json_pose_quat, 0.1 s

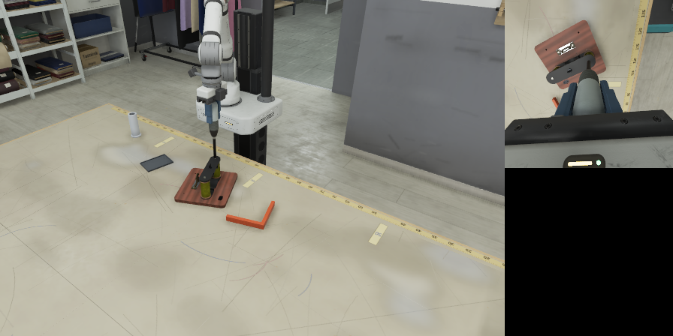R 478 301 264, 1 -1 -100, -100 -8 -1, 34. Base. Camera 1359 1109 844, -67 -49 -55, -59 81 0
{"arm": {"position": [0.478, 0.301, 0.264], "rotation": [0.000, 0.733, -0.680, 0.007], "gripper": 0.034}, "base": [0.000, 0.000, 0.000]}

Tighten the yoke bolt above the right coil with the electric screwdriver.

{"arm": {"position": [0.478, 0.300, 0.260], "rotation": [0.003, 0.733, -0.680, 0.008], "gripper": 0.000}}
